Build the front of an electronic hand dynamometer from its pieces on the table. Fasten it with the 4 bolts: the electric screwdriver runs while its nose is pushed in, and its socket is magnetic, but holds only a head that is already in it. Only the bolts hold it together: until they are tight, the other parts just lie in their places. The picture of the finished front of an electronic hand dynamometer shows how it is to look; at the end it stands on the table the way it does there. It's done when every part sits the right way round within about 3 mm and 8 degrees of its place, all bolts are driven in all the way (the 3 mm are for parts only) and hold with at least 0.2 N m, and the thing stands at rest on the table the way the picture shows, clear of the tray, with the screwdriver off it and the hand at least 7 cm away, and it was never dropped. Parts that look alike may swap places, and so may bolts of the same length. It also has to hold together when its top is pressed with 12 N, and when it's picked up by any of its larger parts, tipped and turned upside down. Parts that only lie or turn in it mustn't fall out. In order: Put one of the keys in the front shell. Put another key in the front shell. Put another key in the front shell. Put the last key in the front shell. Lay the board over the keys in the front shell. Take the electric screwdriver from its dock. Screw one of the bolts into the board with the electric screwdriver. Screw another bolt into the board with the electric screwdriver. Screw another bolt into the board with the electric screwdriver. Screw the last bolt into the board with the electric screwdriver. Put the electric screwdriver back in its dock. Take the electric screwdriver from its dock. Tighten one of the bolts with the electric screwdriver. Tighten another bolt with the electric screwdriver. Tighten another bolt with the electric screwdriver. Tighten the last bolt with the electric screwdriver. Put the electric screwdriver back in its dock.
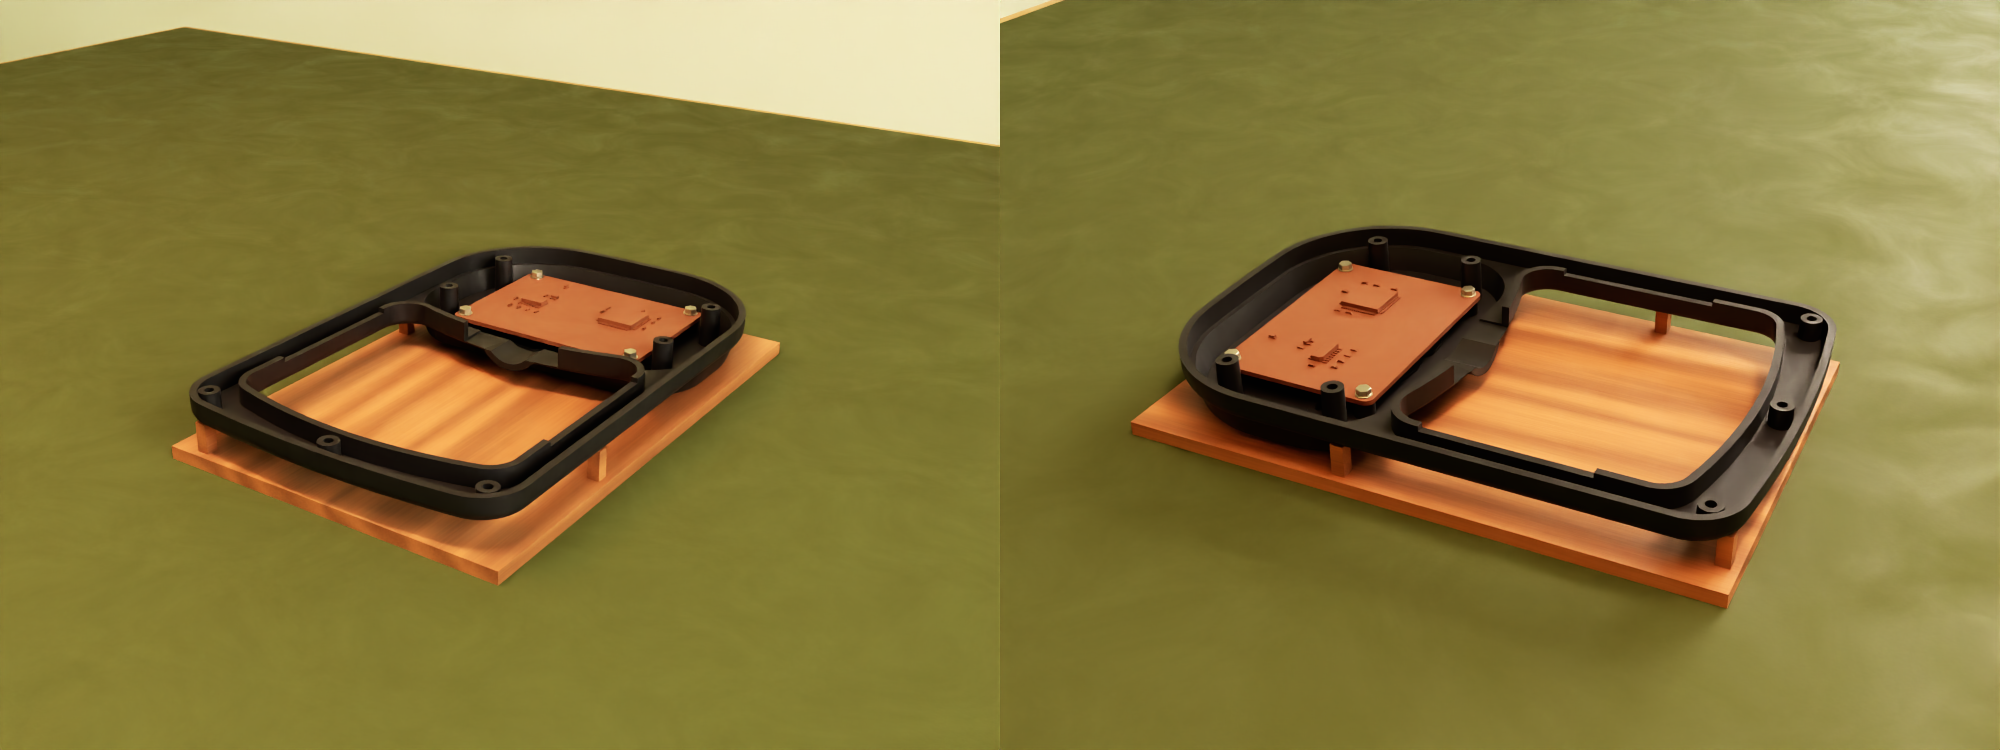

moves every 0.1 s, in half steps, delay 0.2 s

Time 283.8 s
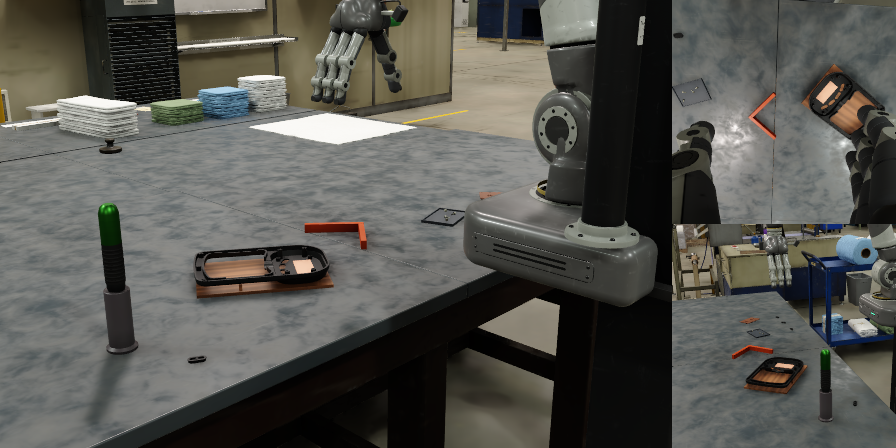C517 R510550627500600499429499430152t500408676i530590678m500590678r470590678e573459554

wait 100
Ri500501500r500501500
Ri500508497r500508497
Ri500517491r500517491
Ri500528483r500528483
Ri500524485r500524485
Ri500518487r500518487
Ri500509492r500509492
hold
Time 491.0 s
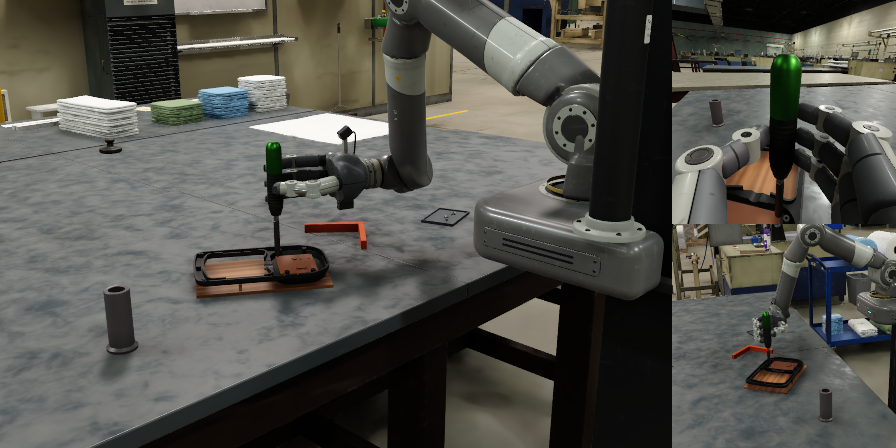C517 R469595615407500464464500593024t500474675i530521678m500521678r470521678e533505599

hold
R502506498
R503506497
R502506500
hold
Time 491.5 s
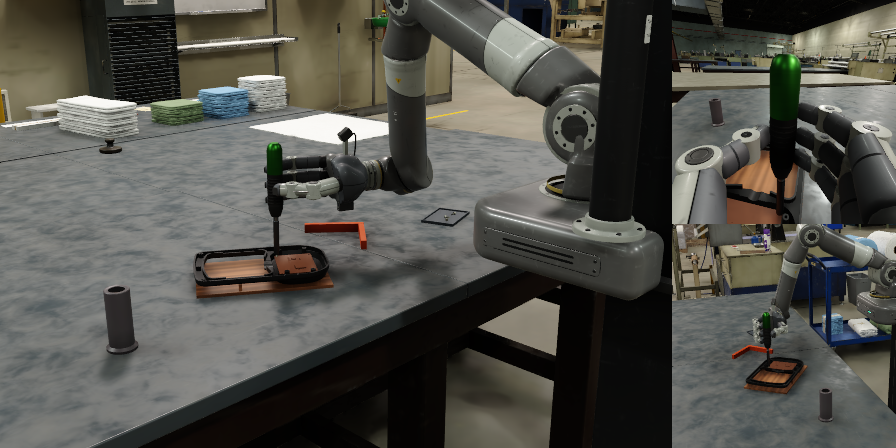C517 R469595615407500463463500593024t500474675i530521678m500522678r470522678e533506600

Ri500489496
hold
R500504498
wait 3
R502502498
hold
R502504500
Rr500486495
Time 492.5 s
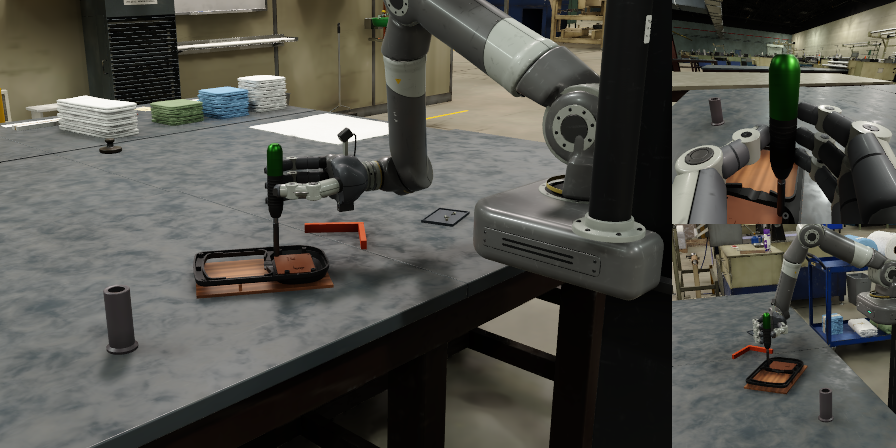C517 R469596615407500464464500593024t500474675i530521678m500522678r470522678e533506600

R500502500
R500498498
R502494498
hold
hold
hold
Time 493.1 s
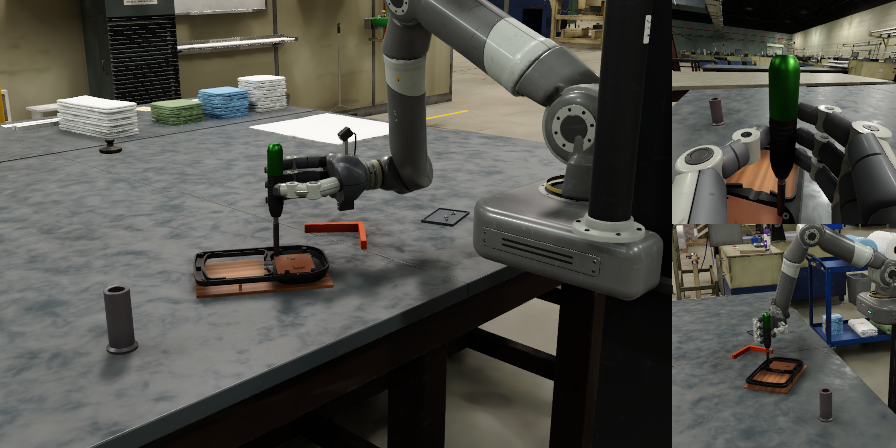C517 R470595615407501463463500593024t500474675i530521678m500522678r470522678e534505599

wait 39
Ri500490497
hold
hold
R499498504496500499500
R496498511491500496500
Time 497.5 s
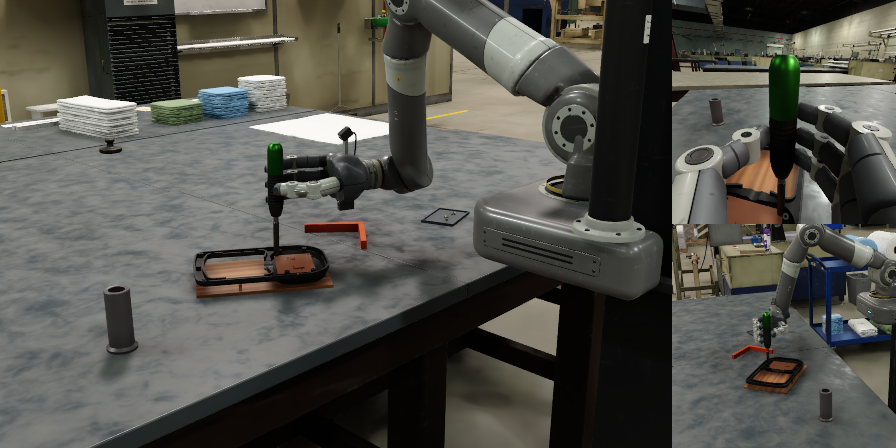C517 R470595615407501463463500593024t500474675i530521678m500522678r470522678e534505599

R493498516484500493500
R492498520480500492500
R489502527477500491500
R489504533473500488500
R486506532471500488500e482524500
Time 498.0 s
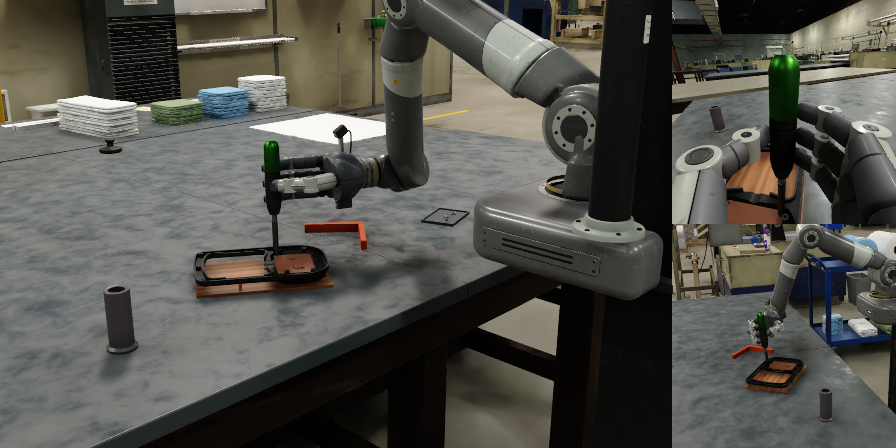C517 R468595620407500463464513592024t500474675i530521678m500522678r470522678e533507600

R488506529473502489500
R489504523479502490500
R492502518484502491500
R497496513487502495500
R500490508491500498500
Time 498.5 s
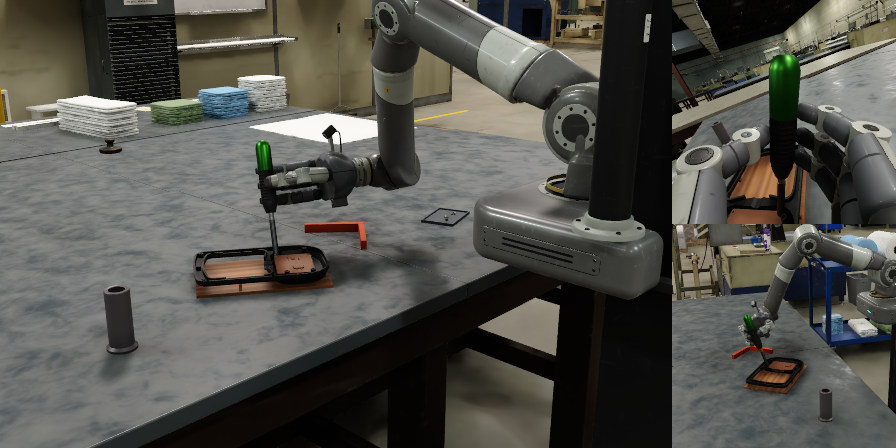C517 R464597628407501463466537587024t500474675i530521678m500522678r470522678e529513600

R506482509497500497500
R513478512503502493500i500489496
R522476516508504490500
R530476524512504489500
R540478532513506485500
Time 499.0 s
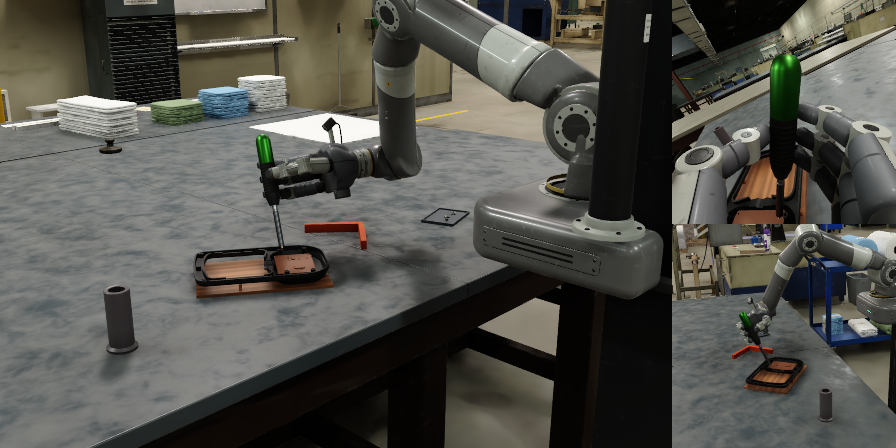C517 R466594631407505464469541586024t500474675i530521678m500522678r470522678e529511599

R550482540517506482500e507468478
R553486544518506480500
R553494546518506478500
R554496550518506478500
R551500548516506478500
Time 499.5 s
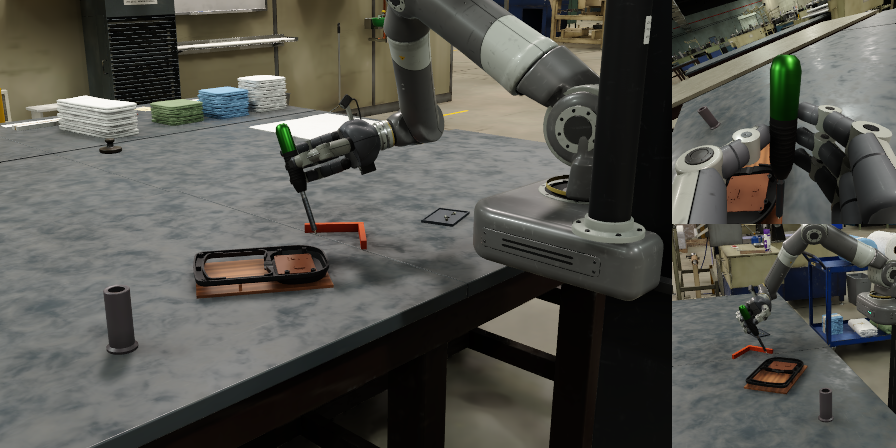C517 R478590641407525472481532593024t500474675i530521678m500522678r470522678e532502594

R549502549516506478500e495494489
R549506549515506476500
R548508551515506476500
R548508551515504476500
R550508551515504474500
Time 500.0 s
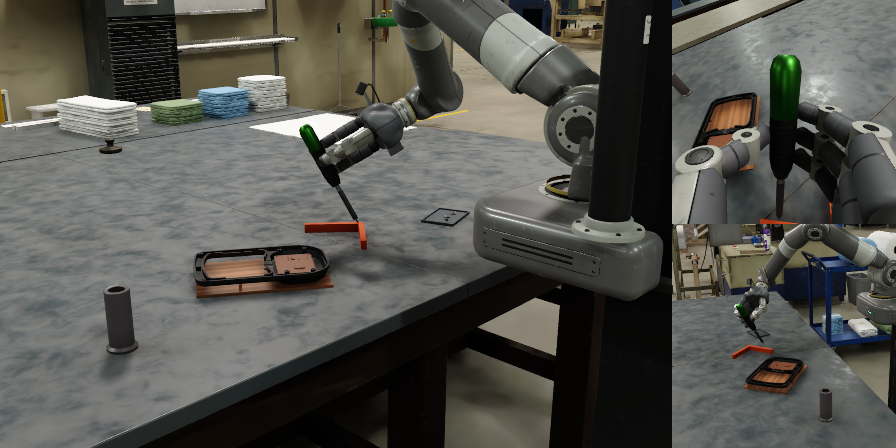C517 R493591656414549482492521597024t500474675i530521678m500522678r470522678e532499592

R550508553513504475500e488512503
R550512553513502475500
R549518555511502475500
R549522555511502475500
R549528555511500475500e490536519
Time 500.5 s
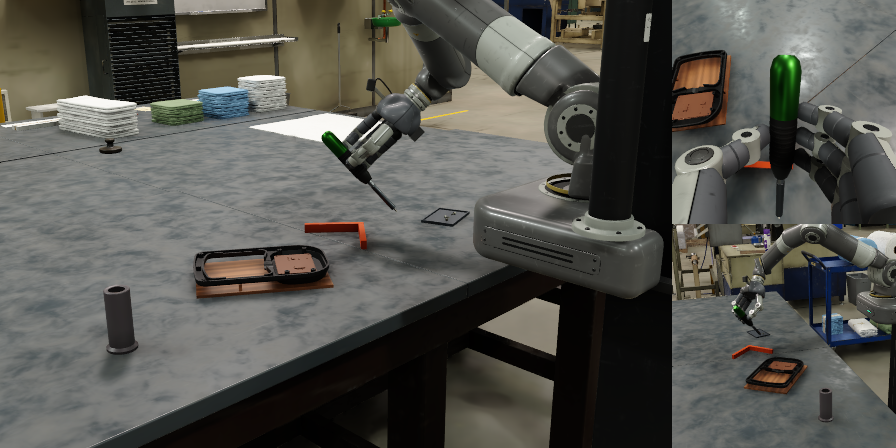C517 R507595671428569492498509600024t500474675i530521678m500522678r470522678e531501593

R546532553509500476500
R543538548507500478500
R537540539506500482500
R529540531505498487500
R521532520504500491500e495532513
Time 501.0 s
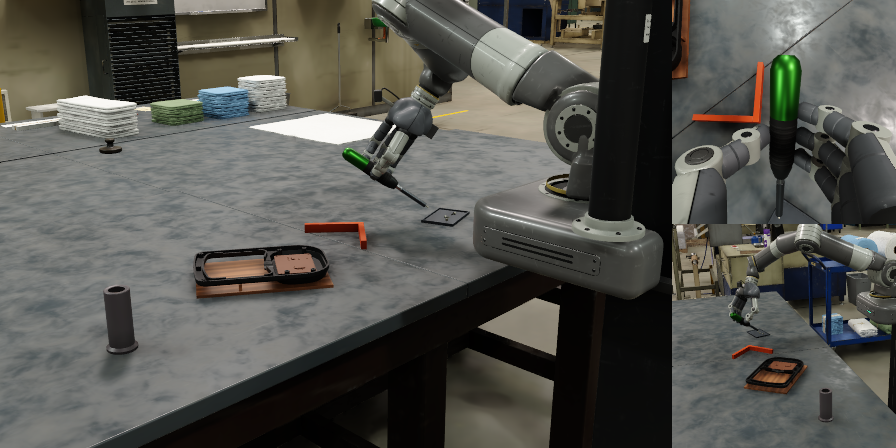C517 R521605685446584497499502600024t500474675i530521678m500522678r470522678e529510599

R515526511503500493500
R507516503
R502508500
R502504500
hold
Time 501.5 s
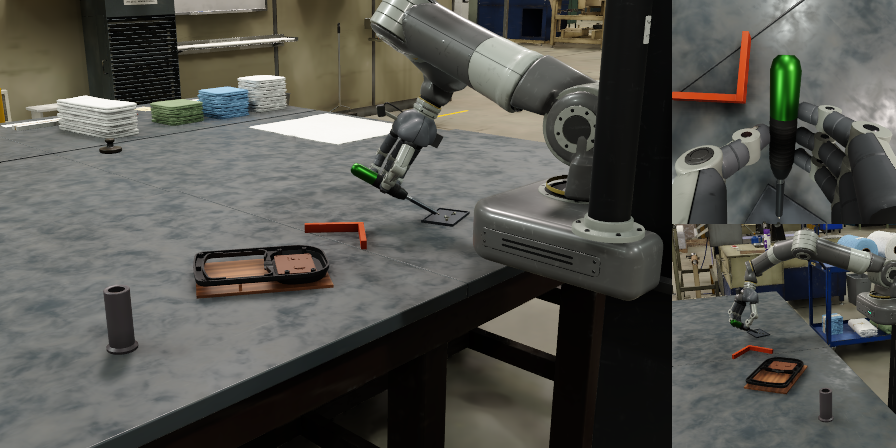C517 R525613689451587499498500600024t500474675i530521678m500522678r470522678e529518603

hold
hold
hold
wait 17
Rm500488496
hold
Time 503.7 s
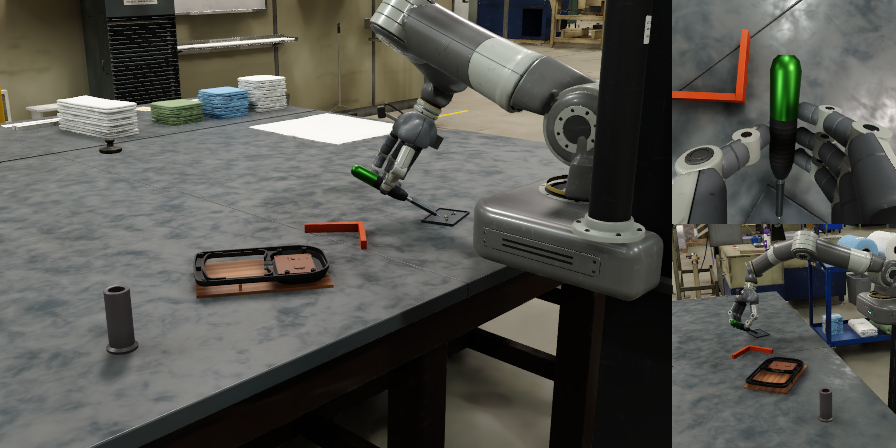C517 R525613689451587499498500600024t500474675i530521678m500522678r470522678e529518603

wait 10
Ri500488496
hold
hold
hold
hold
R502498498
R505500497500498500500
R509500496500494500500
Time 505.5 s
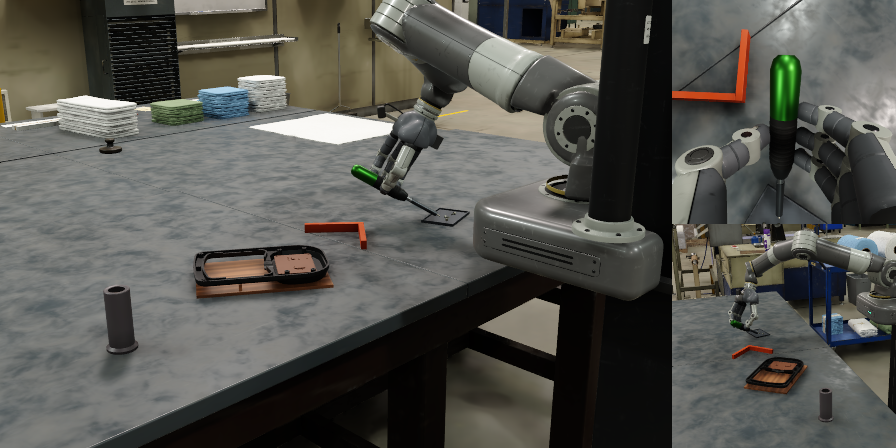C517 R525613689451587499498500600024t500474675i530521678m500522678r470522678e529518603

R513502493500492500500
R514504491502492502500
R514504491502492502500
R513502493500492500500
R512502497
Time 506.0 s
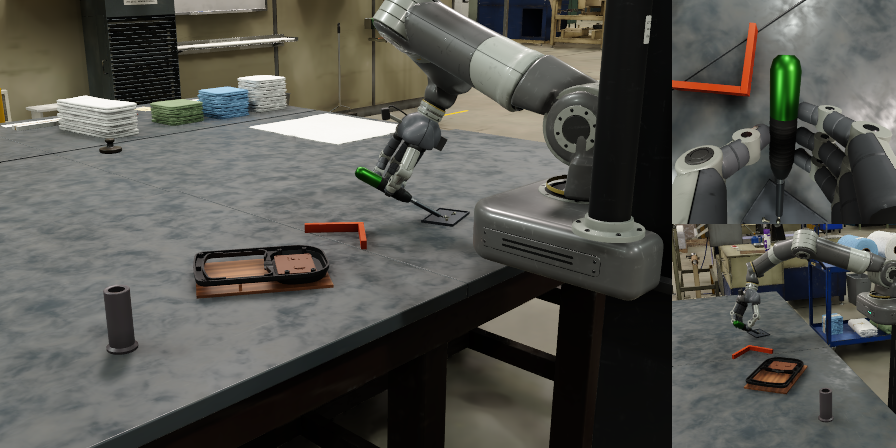C517 R528614688451587497493499600024t500474675i530521678m500522678r470522678e530517604

R510502500
R510500500
R510500500
R510498500
R508498498
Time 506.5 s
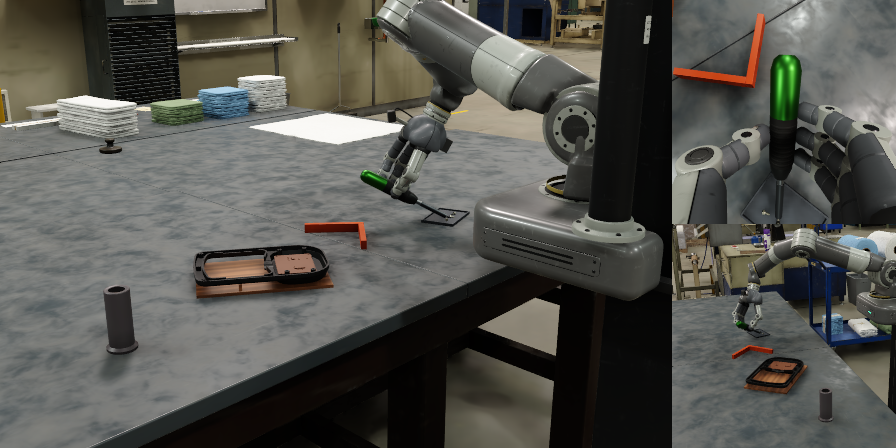C517 R531615687451587495489499599024t500474675i530522678m500522678r470522677e532517605

R508498498
R510500498
R512500497
R512498499r500487496
R515498501
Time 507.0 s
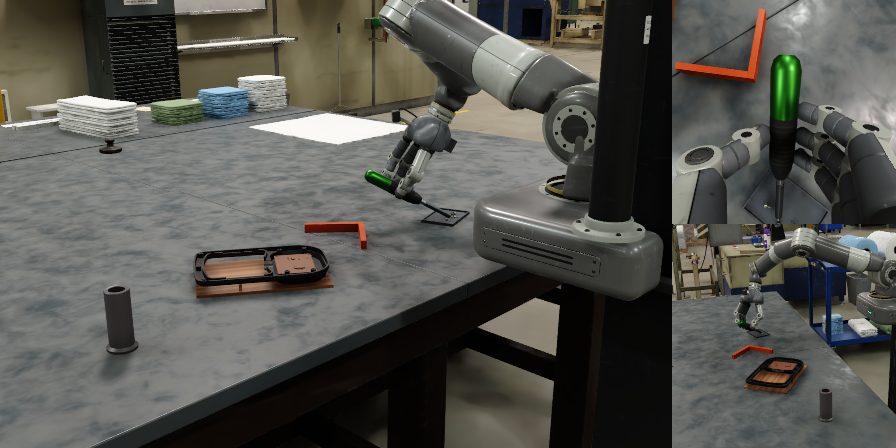C517 R533615686451587495489499599024t500474675i530522678m500522678r470522677e533516606

R515500501500498502500
R514500497500494502500
R515498493500490500500e508500507
R513498485500482500500
R511500477498474500500
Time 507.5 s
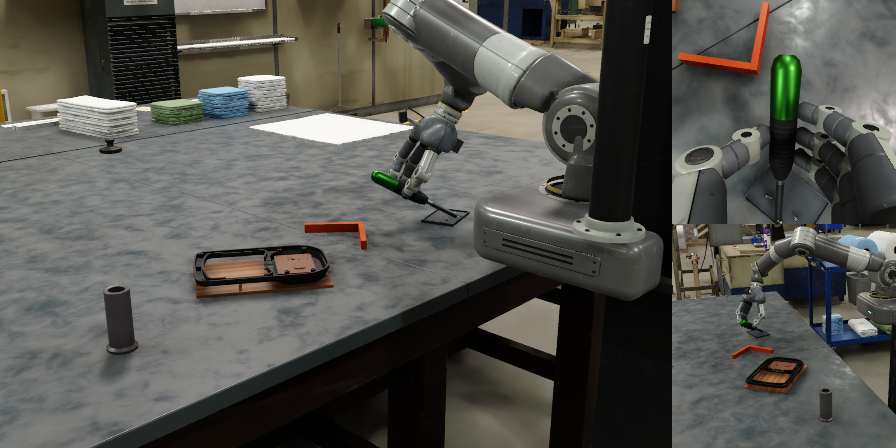C517 R537615686451587495487499599024t500474675i530522678m500522678r470522677e535515607

R514500470498468500500
R517500466500466500500
R517500466500464500500
R518500469498466500500e514494509
R516498480498474500500
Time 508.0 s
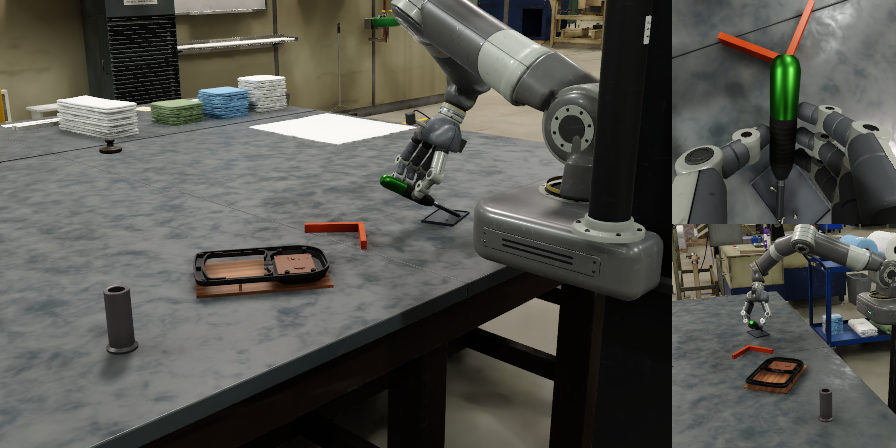C517 R541616678455587481459499591024t500474675i530521678m500522678r470522678e539511609

R512500487498484500500
hold
hold
R500498500498500500500
hold
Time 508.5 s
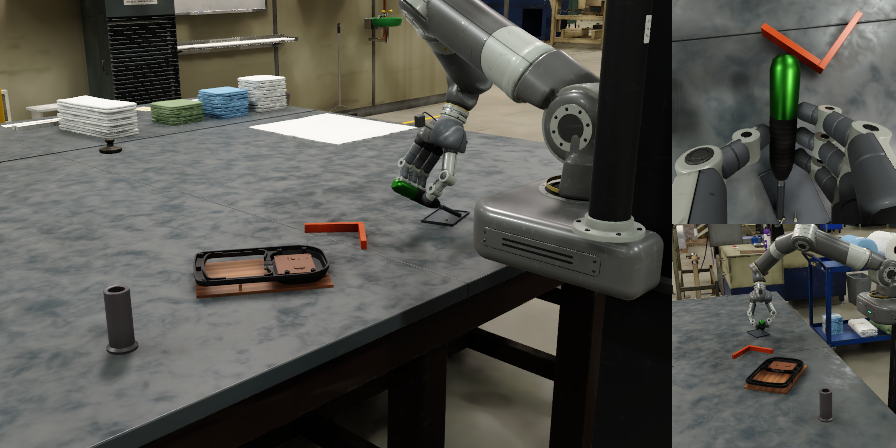C517 R544616674459587474444499583024t500474675i530521678m500522678r470522678e541511609

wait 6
Rt500522492
hold
R502500500
R505500495498494500500
R512498489498486500500
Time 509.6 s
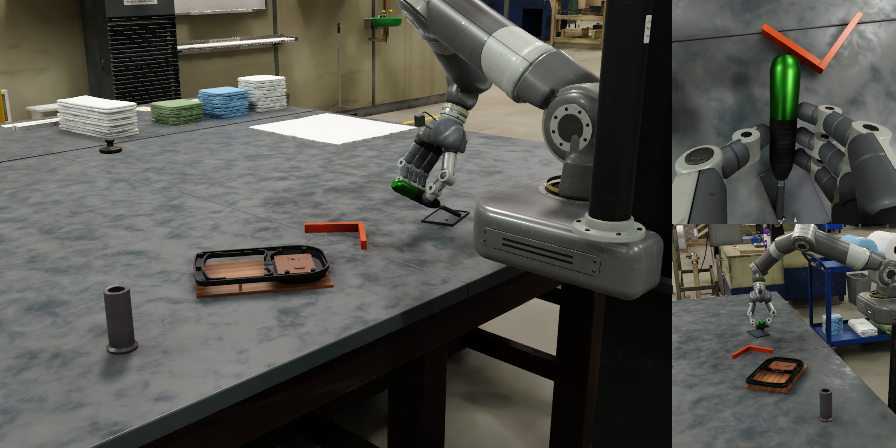C517 R544615674459587473444499583024t500474675i530521678m500522678r470522678e541511610

R518498488500478502500
R524498487500476502500
R519498492498480500500
R514498499498486500500
R509498504
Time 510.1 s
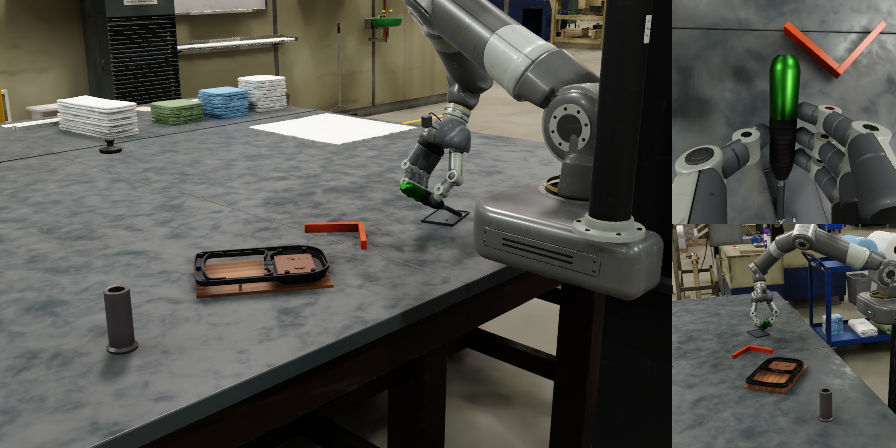C517 R548615671463587467432498573024t500474675i530521678m500522678r470522678e544509611

R506498507
R506498509
R507498513r500487496
R507498515
R507500513
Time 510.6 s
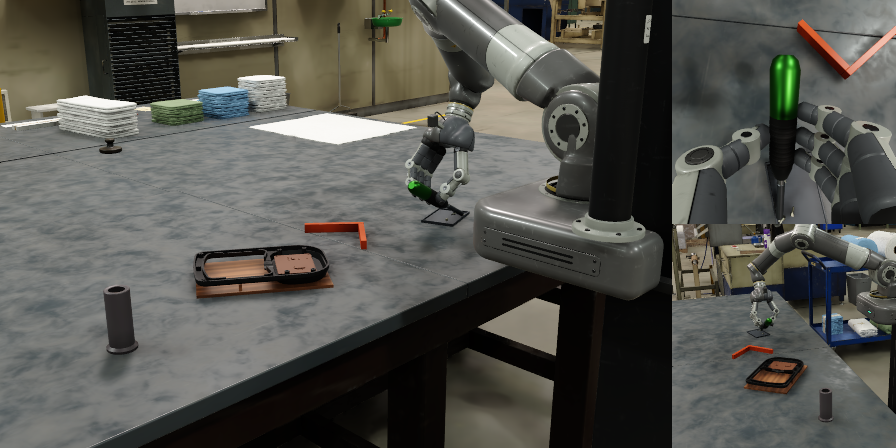C517 R550615672465587465427499569024t500474675i530521678m500522678r470522678e546510613

R506500511e502512508
R506498511
R506498509
R508498507
hold
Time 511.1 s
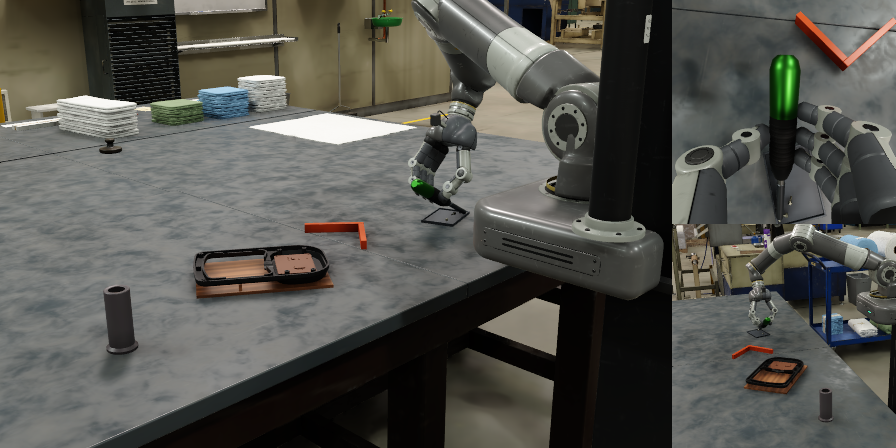C517 R552615675465587465427499569024t500474675i530521678m500522678r470522678e548512615

R502500502
R504500501505506505500
R506498499513512514500
R508498498516514517500i500488495
R508500498514512515500
